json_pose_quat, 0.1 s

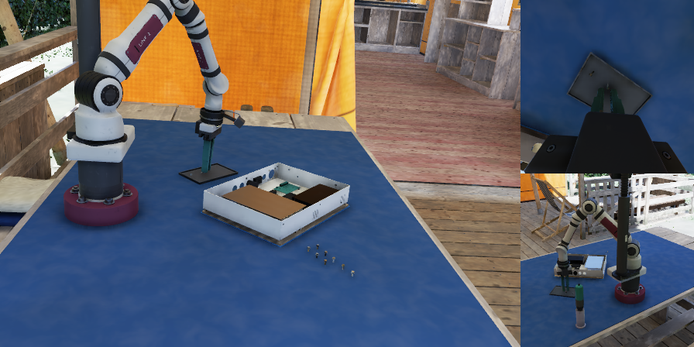R 236 278 24, -7 2 -100, 32 95 -1, 11. Camera 283 -1167 557, 7 93 -35, 100 -5 8
{"arm": {"position": [0.236, 0.278, 0.024], "rotation": [0.034, -0.162, -0.986, -0.002], "gripper": 0.011}}

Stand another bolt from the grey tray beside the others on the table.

{"arm": {"position": [0.235, 0.278, 0.016]}}
